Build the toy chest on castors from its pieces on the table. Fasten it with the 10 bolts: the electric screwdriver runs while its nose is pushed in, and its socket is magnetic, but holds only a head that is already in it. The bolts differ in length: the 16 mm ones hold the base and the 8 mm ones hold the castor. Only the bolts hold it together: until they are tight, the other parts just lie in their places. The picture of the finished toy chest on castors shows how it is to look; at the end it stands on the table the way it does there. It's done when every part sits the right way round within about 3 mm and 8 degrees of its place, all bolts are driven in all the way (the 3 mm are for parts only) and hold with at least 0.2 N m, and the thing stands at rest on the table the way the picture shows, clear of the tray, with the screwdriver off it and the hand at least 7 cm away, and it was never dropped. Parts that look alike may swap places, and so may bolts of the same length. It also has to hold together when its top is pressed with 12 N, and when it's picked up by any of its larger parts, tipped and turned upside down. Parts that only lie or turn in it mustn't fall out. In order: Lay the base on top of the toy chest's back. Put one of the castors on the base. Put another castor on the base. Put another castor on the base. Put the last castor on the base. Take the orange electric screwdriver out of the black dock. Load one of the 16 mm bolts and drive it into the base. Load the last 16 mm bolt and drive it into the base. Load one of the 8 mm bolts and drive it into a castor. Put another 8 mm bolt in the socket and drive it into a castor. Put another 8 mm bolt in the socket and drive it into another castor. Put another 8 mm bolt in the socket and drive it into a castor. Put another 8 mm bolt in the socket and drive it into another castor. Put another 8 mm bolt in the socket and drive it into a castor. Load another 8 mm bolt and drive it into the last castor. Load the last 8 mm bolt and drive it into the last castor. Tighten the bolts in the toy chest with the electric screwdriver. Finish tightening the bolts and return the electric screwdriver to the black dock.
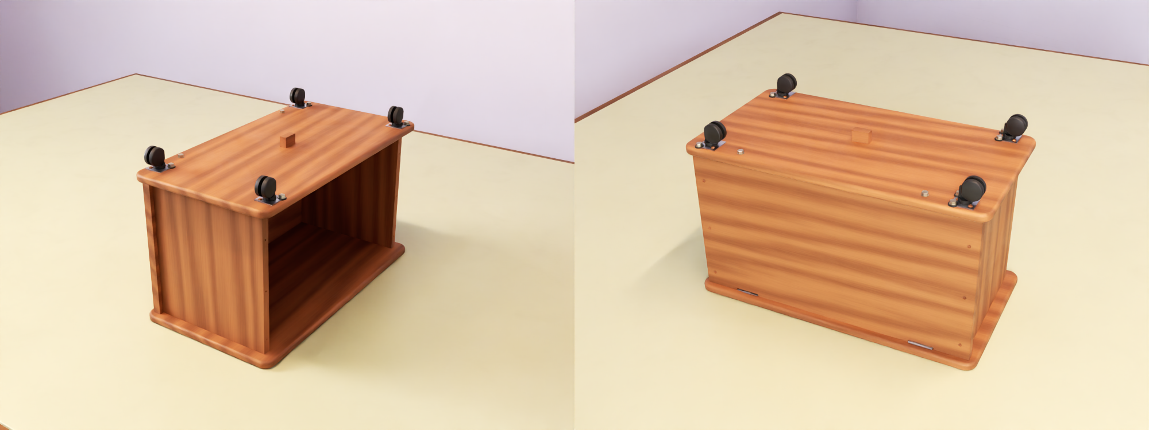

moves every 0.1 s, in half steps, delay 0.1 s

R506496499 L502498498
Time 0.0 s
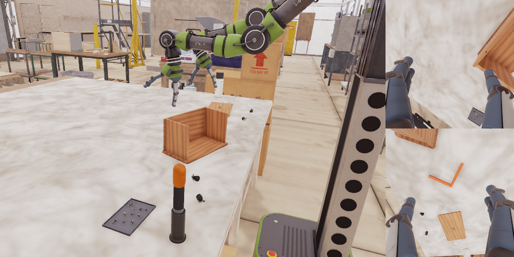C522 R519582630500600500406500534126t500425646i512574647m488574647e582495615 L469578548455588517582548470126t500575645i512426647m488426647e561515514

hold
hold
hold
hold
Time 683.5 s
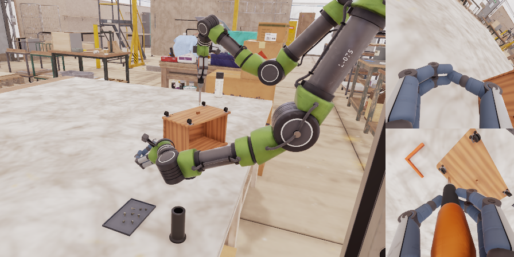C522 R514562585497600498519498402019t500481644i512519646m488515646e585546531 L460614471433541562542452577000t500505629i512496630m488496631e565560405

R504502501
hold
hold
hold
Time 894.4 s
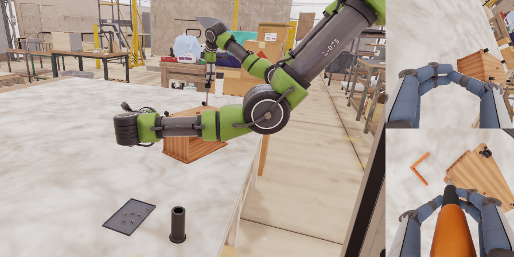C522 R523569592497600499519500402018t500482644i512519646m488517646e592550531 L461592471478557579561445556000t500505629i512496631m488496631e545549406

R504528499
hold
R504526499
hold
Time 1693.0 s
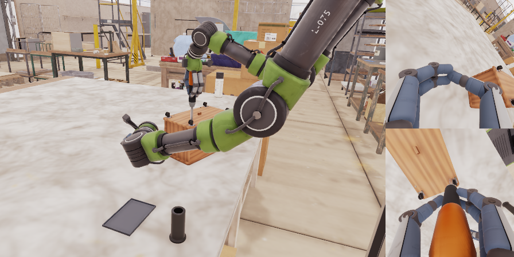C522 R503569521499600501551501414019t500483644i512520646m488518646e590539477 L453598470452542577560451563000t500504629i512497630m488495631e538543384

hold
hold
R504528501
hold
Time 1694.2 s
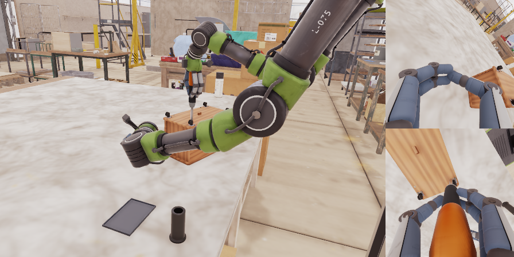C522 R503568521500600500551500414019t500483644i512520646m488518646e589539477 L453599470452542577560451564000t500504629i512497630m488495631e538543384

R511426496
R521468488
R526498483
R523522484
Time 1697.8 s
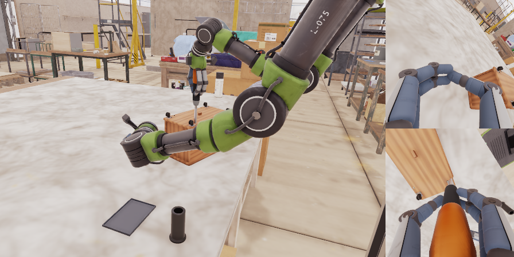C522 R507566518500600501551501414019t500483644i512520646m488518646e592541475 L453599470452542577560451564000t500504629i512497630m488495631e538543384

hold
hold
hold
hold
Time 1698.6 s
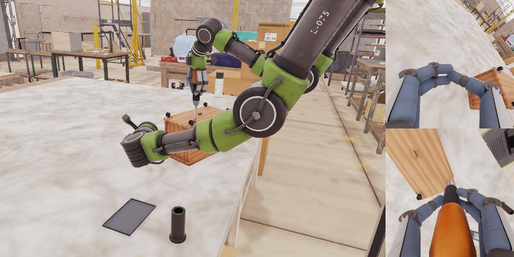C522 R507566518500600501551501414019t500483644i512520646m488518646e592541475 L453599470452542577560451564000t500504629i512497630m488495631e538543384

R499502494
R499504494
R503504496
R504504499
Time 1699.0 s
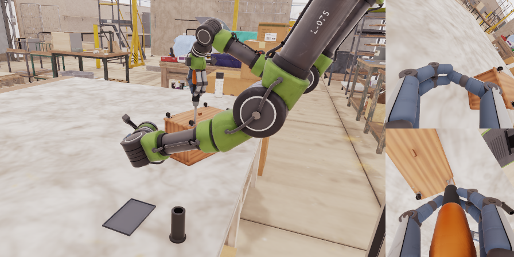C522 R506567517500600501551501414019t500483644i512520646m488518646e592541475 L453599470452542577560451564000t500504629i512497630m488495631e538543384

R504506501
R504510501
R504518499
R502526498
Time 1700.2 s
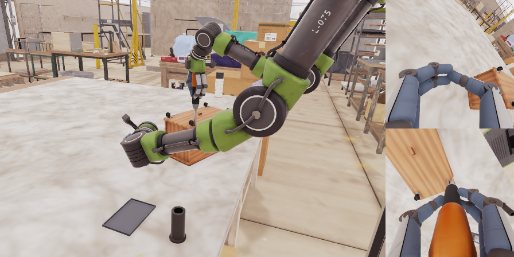C522 R506569517499600500552501414019t500484644i512522647m488518646e593541475 L453598470452542577560451563000t500504629i512497630m488495631e538543384

R506514501
R507468503
R509420504
R504402503
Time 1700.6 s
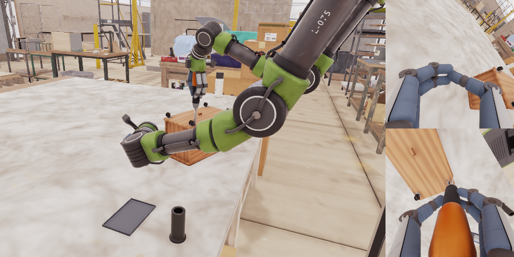C522 R506567517500600500552500414019t500483644i512521647m488518646e593541475 L453599470452542577560451564000t500504629i512497630m488495631e538543384

R499414496
R500448492
hold
hold
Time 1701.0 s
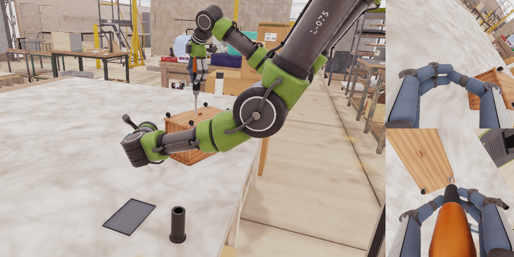C522 R506555517499600501551501414019t500483644i512521647m488517646e588539476 L453598470452542577560451564000t500504629i512497630m488495631e538543384

hold
hold
hold
hold
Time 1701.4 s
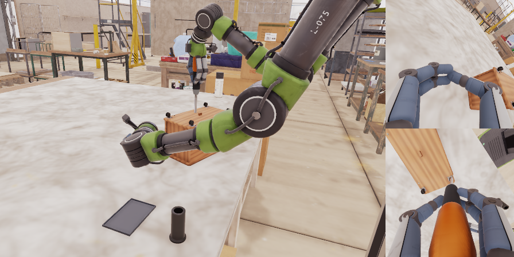C522 R506555517500600501551501414019t500483644i512521647m488517646e588539476 L453599470452542577560451564000t500504629i512497630m488495631e538543384

hold
hold
hold
hold
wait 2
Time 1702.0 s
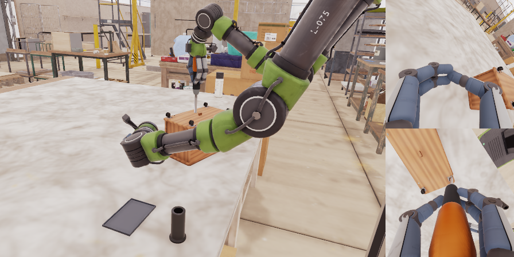C522 R506555517500600501551501414019t500483644i512521647m488517646e588539476 L453599470452542577560451564000t500504629i512497630m488495631e538543384

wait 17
Rm500485494
hold
hold
hold
R497504504
R490516510504500501500
R485528515
R487536514504500501500
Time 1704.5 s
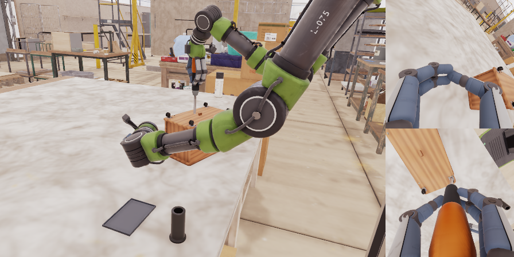C522 R505556518500600502551502414019t500483644i512521647m488518646e588539476 L453598470452542577560451564000t500504629i512497630m488495631e538543384

R492538509
R497538504
R502530498
R505522497
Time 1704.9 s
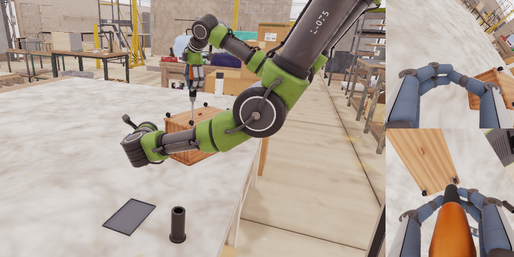C522 R503564520500600502551502414019t500483644i512521647m488518646e588539476 L453599470452542577560451564000t500504629i512497630m488495631e538543384

R505514497
R505508497
R504504499
hold
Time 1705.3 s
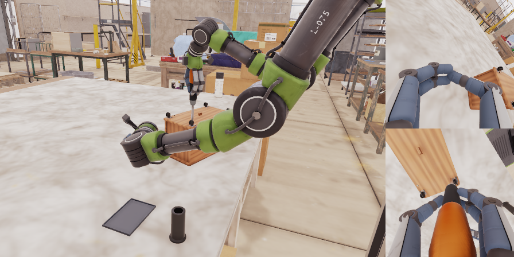C522 R503566519499600503551503414019t500483644i512521647m488518646e590540476 L453599470452542577560451564000t500504629i512497630m488495631e538543384

hold
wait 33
R501498496
R501500494
R501500494
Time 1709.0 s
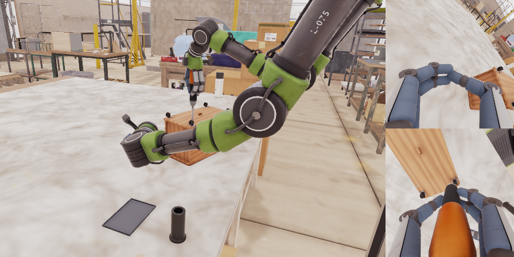C522 R503567519499600503551503414019t500483644i512521647m488518646e590540476 L453599470452542577560451564000t500504629i512497630m488495631e538543384

R501502496
R502502498
R502504500
R504508501
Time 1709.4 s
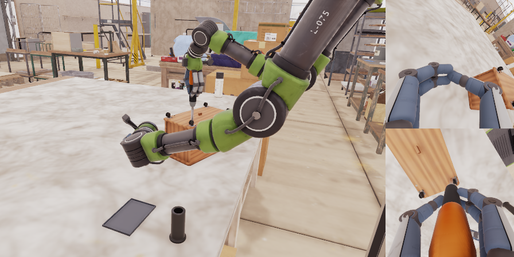C522 R503568519499600503551503414019t500483644i512521647m488518646e590540475 L453599470452542577560451564000t500504629i512497630m488495631e538543384

R504516501
R504526499
R502532498
R502532498
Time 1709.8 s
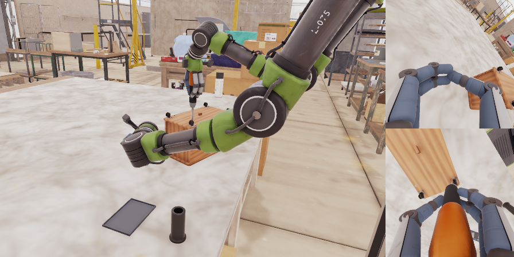C522 R503569519499600503551503414019t500484644i512522647m488518646e591540475 L453598470452542577560451563000t500504629i512497630m488495631e538543384

Rm500484494
R504528501
R504528501
hold
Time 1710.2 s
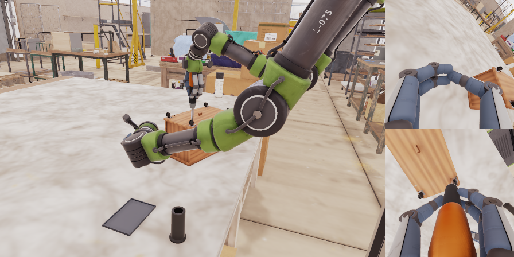C522 R503569519499600503551503414018t500484644i512522647m488517646e590540475 L453598470452542577560451563000t500504629i512497630m488495631e538543384

hold
hold
hold
hold
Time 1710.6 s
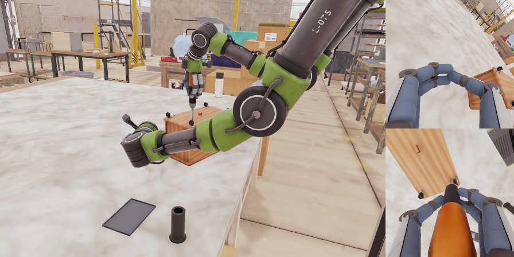C522 R503569519499600503551503414018t500484643i512522647m488517646e590540476 L453598470452542577560451563000t500504629i512497630m488495631e538543384

hold
hold
hold
hold
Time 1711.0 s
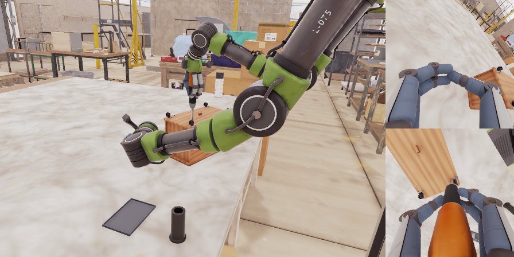C522 R503569519499600503551503414018t500484643i512522647m488517646e590540476 L453598470452542577560451563000t500504629i512497630m488495631e538543384

hold
hold
hold
hold
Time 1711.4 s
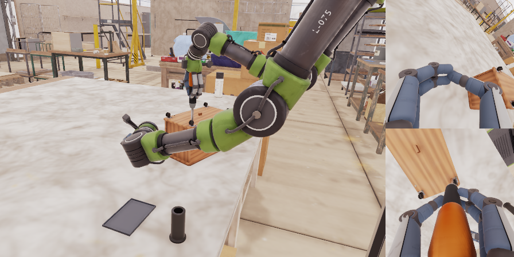C522 R503569519499600503551503414018t500484643i512522647m488517646e590540476 L453598470452542577560451563000t500504629i512497630m488495631e538543384

hold
R506530499t500516493i500482494m500486495
R506526499t500507497i500492498m500493498
R506522499t500499500i500500501m500501500
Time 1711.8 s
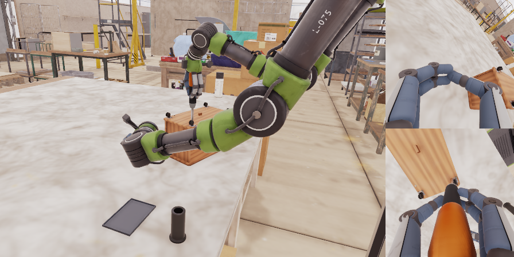C522 R503569519499600503551503414019t500484643i512522647m488517646e590540476 L453598470452542577560451563000t500504629i512497630m488495631e538543384

R506518499t500498500i500501500m500502500
Rt500497500i500503500m500503500
R506516499t500497500i500503499m500504500
Rm500503500
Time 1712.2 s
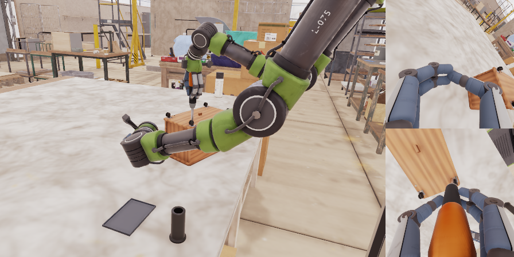C522 R503569519499600503551503414024t500481644i512525647m488520646e590540475 L453598470452542577560451563000t500504629i512497630m488495631e538543384

Ri500502500
R506520499t500498501i500499500m500502500
Rt500496501m500502500
Rt500496501m500502500
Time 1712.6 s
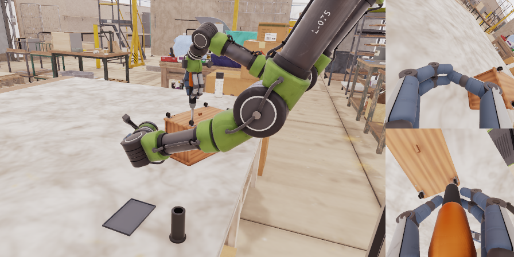C522 R503569519499600503551503414029t500479644i512527647m488523646e590540475 L453598470452542577560451563000t500504629i512497630m488495631e538543384

R506518499500500498500t500497501
R508516502501500496500
R510516502503502494500
R510516502503502493500t500501500i500498500m500499500
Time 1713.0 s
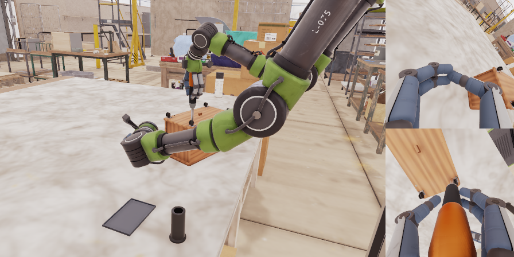C522 R503569519499600504551504414033t500475645i512526647m488525646e590540475 L453598470452542577560451563000t500504629i512497630m488495631e538543384

Rt500505500i500495500m500496500
Ri500495500
Rt500505500i500494500m500495500
Rt500505500i500500499m500501500
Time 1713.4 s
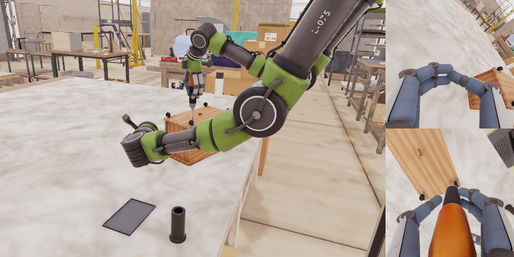C522 R503569519502600505550504414028t500478645i512523647m488523647e590540475 L453598470452542577560451563000t500504629i512497630m488495631e538543384

Rt500505500
Rt500505500
Rt500505498i500493499m500494499
Rt500512495i500486497m500487497
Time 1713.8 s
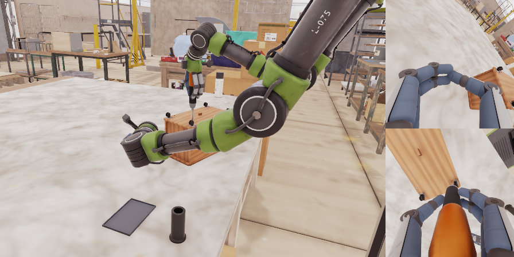C522 R503569519502600505550504414024t500483646i512524646m488524647e590540475 L453598470452542577560451563000t500504629i512497630m488495631e538543384

Rt500519490i500480494m500481494
Rt500520490
Rt500520490i500481493m500482494
Rm500483494
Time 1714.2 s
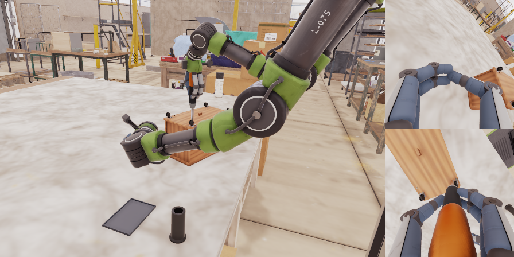C522 R504569519502600505550504414020t500484645i512521647m488521646e590540475 L453598470452542577560451563000t500504629i512497630m488495631e538543384

R506518499
hold
R506516499
hold
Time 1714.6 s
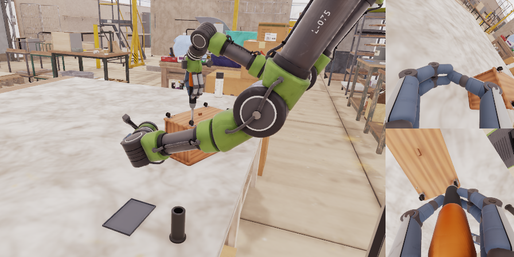C522 R503569519502600505550504414020t500484645i512521646m488520646e590540475 L453598470452542577560451563000t500504629i512497630m488495631e538543384

hold
hold
hold
hold
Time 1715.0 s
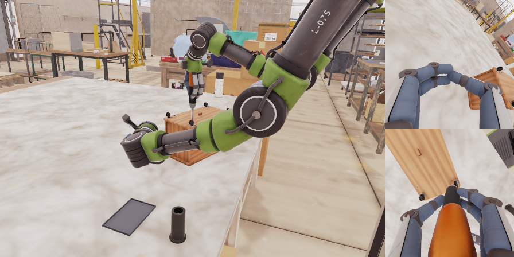C522 R503569519502600505550504414020t500484645i512521646m488520646e590540475 L453598470452542577560451563000t500504629i512497630m488495631e538543384

hold
hold
hold
R506490501
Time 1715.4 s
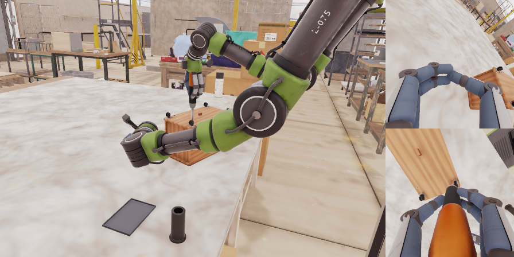C522 R503569519502600505550504414020t500484645i512521646m488520646e590540475 L453598470452542577560451563000t500504629i512497630m488495631e538543384

R503444505
R503420505
R506422503
R516456493
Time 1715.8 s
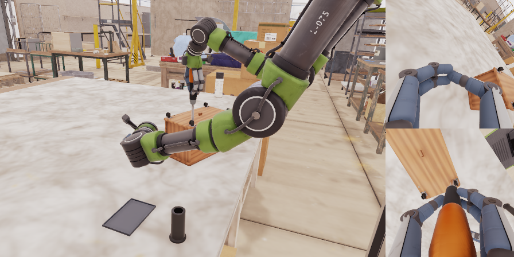C522 R503563520502600505550503414020t500484645i512521647m488520646e588539476 L453599470452542577560451564000t500504629i512497630m488495631e538543384

R527492487
R527518485
R521532486
R510534490
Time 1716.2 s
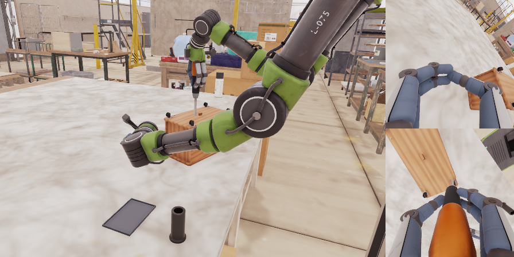C522 R507560518502600505550503414020t500484645i512521647m488520646e589540475 L453598470452542577560451563000t500504629i512497630m488495631e539543384

R503530493
R501522494
R501514494
R503508494
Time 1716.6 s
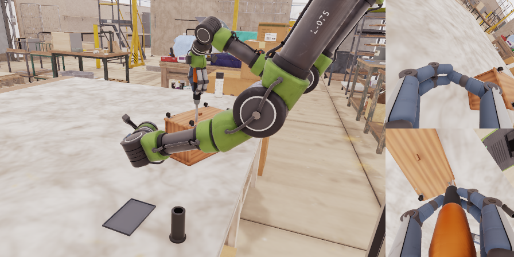C522 R507565517503600505550503414020t500484645i512521647m488520646e592541474 L453599470452542577560451564000t500504629i512497630m488495631e538543384

hold
hold
hold
R502498500
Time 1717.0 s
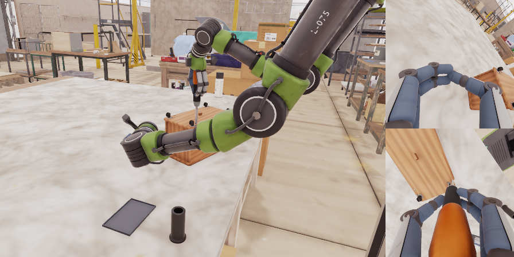C522 R507567516503600505550503414020t500484645i512521647m488520646e592541474 L453598470452542577560451564000t500504629i512497630m488495631e538543384

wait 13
Rt500520491
hold
hold
hold
hold
hold
hold
hold
hold
hold
hold
Rm500482494
Rm500482493
Ri500482494
hold
R498498498
R497500495
R495500495
R499500496
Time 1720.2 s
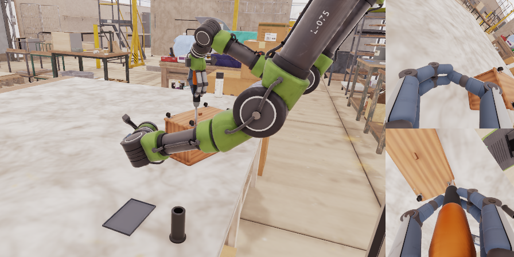C522 R507567516503600505550503414020t500484645i512521647m488520647e592541474 L453599470452542577560451564000t500504629i512497630m488495631e538543384

R501502496
R502504498
R504510499
R504518501
